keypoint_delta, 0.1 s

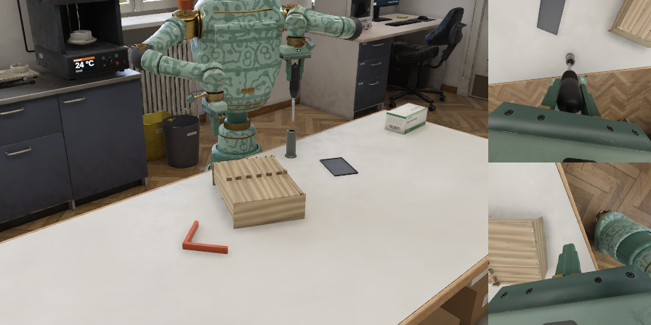R -108 666 1752, 0 100 0, -50 0 86, 0. L 190 507 1918, 0 100 -1, -94 -1 -35, 35. Base. Camera 834, 0 41 91, 100 0 0

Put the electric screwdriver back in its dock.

R500500500502500496497500504 L497514499534501512468501487 B500500500
